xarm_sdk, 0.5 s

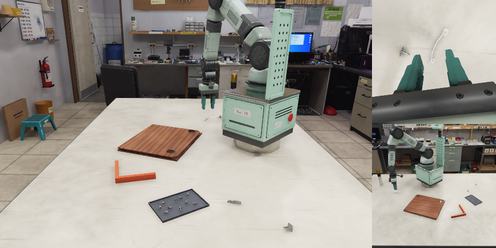R 380 -112 72, 0 0 -100, 49 87 0, 40. Camera -596 1012 487, 67 -66 -33, -70 -72 1
arm.set_servo_cartesian([379.8, -111.8, 71.6, -179.9, -0.2, 150.4])
arm.set_gripper_position(362)

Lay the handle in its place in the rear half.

arm.set_servo_cartesian([380.6, -111.7, 50.3, -180.1, -0.1, 129.9])
